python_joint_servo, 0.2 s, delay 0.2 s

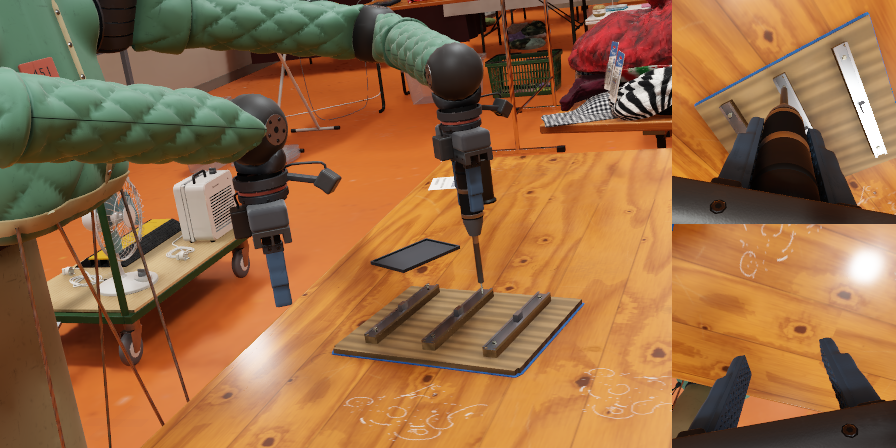R joints 94 54 -112 127 -100 74 44, 600 -212 202, 0 0 -100, 50 -87 0, 60. L joints 69 47 -80 108 75 -89 99, 737 202 182, 0 1 -100, 64 -77 -1, 35. Torso joints 758. Camera 1190 -1274 635, -41 87 -29, 91 38 -15
right.servo_j([1.649, 0.939, -1.953, 2.208, -1.739, 1.288, 0.761])
right.gripper.move(0.060)
left.servo_j([1.211, 0.821, -1.397, 1.878, 1.303, -1.552, 1.731])
left.gripper.move(0.035)
torso.move(0.758)

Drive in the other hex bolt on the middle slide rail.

left.servo_j([1.207, 0.820, -1.398, 1.874, 1.304, -1.552, 1.729])
left.gripper.move(0.025)
